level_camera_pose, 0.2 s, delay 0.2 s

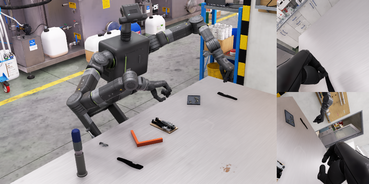R 102 775 1501, 54 83 -16, 72 -36 60, 0, tips 17 37 106, 18 58 108, 6 43 74, -10 40 66, -21 39 60. L 466 842 1832, -1 100 0, -71 0 70, 0, tips 7 -49 122, 18 -43 123, 6 -44 74, -10 -41 66, -21 -39 60. Base. Camera 973, -2 44 90, 100 5 0
R525694625554583484572464560000t500500500i500500500m500500500r500500500l500500500 L617711708499600500429500570000t500500500i500500500m500500500r500500500l500500500 B500500500

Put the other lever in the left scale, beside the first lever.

R525694625554583485572464560000 L616710707500600500429500570000t508506502i499493503r500500499 B500426501
